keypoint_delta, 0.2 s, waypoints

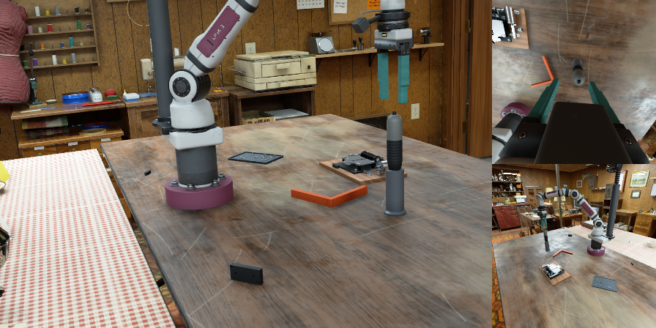R 299 193 1251, 0 100 1, 34 1 -94, 60. Camera 450, -2 25 97, 100 7 0

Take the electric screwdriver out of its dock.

R500506489505501498497499495
